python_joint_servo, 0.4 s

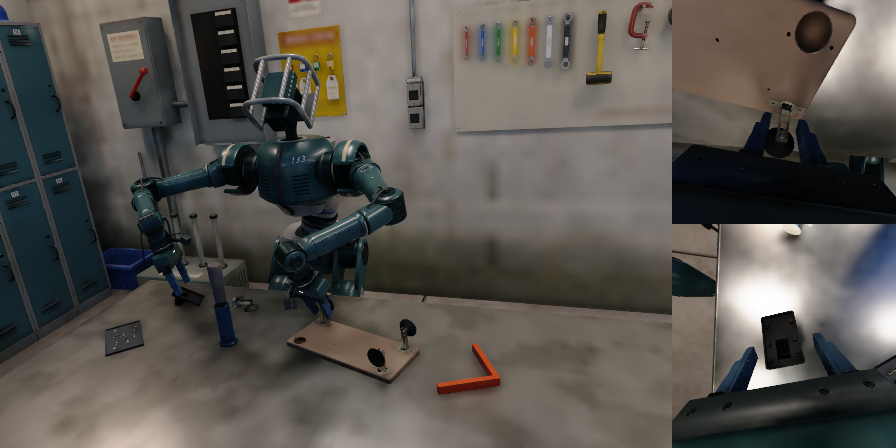R joints 77 61 -86 107 -85 78 -67, 417 -236 68, -9 24 -97, 93 38 1, 78. L joints 81 37 -94 78 -85 102 27, 456 241 50, -39 12 -91, -26 -97 -1, 36. Torso joints 322. Base. Camera 1489 745 677, -87 -37 -32, -36 93 -10
right.servo_j([1.345, 1.056, -1.506, 1.868, -1.484, 1.370, -1.177])
right.gripper.move(0.078)
left.servo_j([1.415, 0.645, -1.636, 1.368, -1.480, 1.777, 0.478])
left.gripper.move(0.036)
torso.move(0.322)
base.move(0.000, 0.000, 0.000)

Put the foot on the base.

right.servo_j([1.323, 1.054, -1.489, 1.865, -1.494, 1.371, -1.179])
left.servo_j([1.528, 0.712, -1.571, 1.497, -1.461, 1.800, 0.539])
left.gripper.move(0.040)
torso.move(0.325)
